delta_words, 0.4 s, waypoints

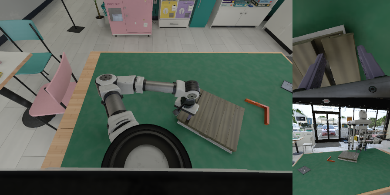R 218 615 269, 11 99 -8, -80 14 58, 56. Base. Camera 667, 0 85 53, 100 0 0

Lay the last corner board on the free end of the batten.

R right 10 up 1 near 7 tipnear 1 ccw 2 tipright 2 B500500500
